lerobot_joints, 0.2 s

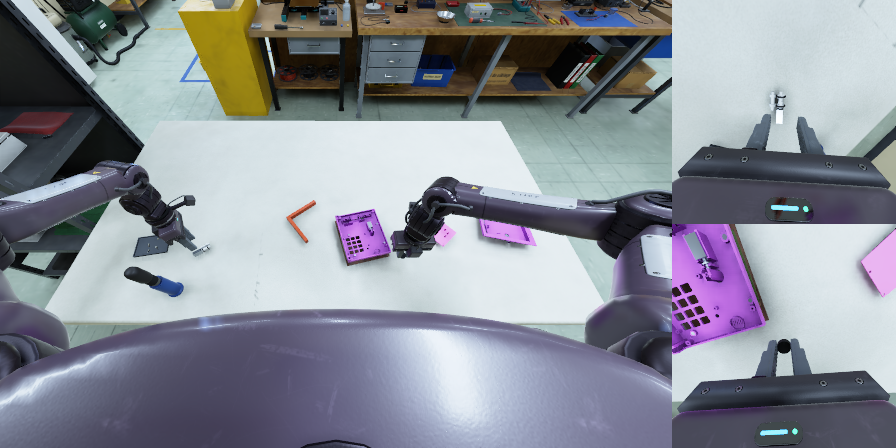R joints 69 50 -102 103 -65 -19 -42, 398 -217 79, -1 -1 -100, 4 -100 0, 18. L joints 74 61 -108 63 -64 13 -145, 440 483 75, -12 -10 -99, -85 -50 15, 37. Torso joints 818. Base. Head 0 60. Camera 123 1 752, 50 0 -87, 0 -100 0
{"right_j1.pos": 68.8, "right_j2.pos": 50.2, "right_j3.pos": -101.8, "right_j4.pos": 102.8, "right_j5.pos": -65.2, "right_j6.pos": -19.2, "right_j7.pos": -42.2, "right_grip.pos": 17, "left_j1.pos": 73.7, "left_j2.pos": 60.8, "left_j3.pos": -108.0, "left_j4.pos": 62.9, "left_j5.pos": -63.7, "left_j6.pos": 13.2, "left_j7.pos": -145.2, "left_grip.pos": 34, "t1.pos": 818.4, "forward.pos": 0.0, "left.pos": 0.0, "turn_left.pos": 0.0, "pan.pos": 0.0, "tilt.pos": 60.0}

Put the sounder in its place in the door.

{"right_j1.pos": 69.6, "right_j2.pos": 42.1, "right_j3.pos": -101.1, "right_j4.pos": 99.0, "right_j5.pos": -67.4, "right_j6.pos": -19.0, "right_j7.pos": -43.8, "right_grip.pos": 11, "left_j1.pos": 73.7, "left_j2.pos": 60.9, "left_j3.pos": -108.0, "left_j4.pos": 63.0, "left_j5.pos": -63.7, "left_j6.pos": 13.2, "left_j7.pos": -145.2, "left_grip.pos": 34, "t1.pos": 818.3, "forward.pos": -0.1, "left.pos": 0.0, "turn_left.pos": 0.0, "pan.pos": 0.0, "tilt.pos": 60.1}
